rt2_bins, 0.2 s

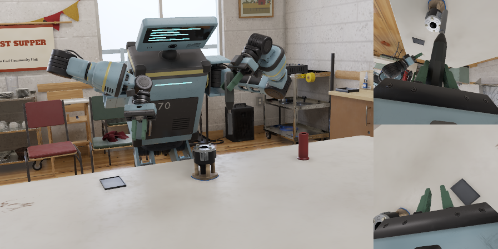R 511 -235 937, 58 -24 -78, -40 -91 -2, 23. L 559 92 1093, 12 -70 -70, 99 16 0, 32. Base. Camera 1865 -479 1247, -93 29 -20, 31 95 -5

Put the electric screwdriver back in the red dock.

0 128 128 128 128 128 128 201 124 166 128 128 129 139 255 128 128 128
